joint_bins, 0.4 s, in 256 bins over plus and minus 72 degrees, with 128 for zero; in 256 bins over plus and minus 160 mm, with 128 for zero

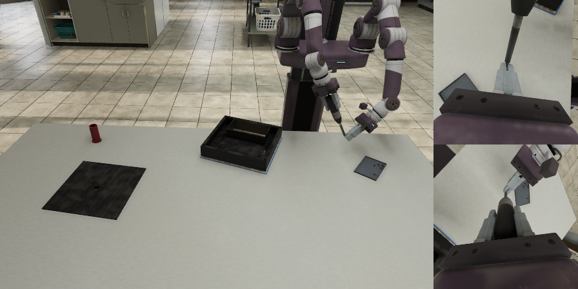R joints -10 9 66 72 55 34 -5, 438 -17 244, 9 48 -87, 51 73 46, 35. L joints 7 41 77 40 76 47 17, 451 79 98, 16 -69 -71, -99 -8 -15, 2. Torso joints 823. Base. Camera 1685 -453 877, -82 -5 -56, -6 100 0

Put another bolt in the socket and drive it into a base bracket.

128 128 128 128 128 128 128 68 128 128 128 128 128 128 128 0 128 128 128 128
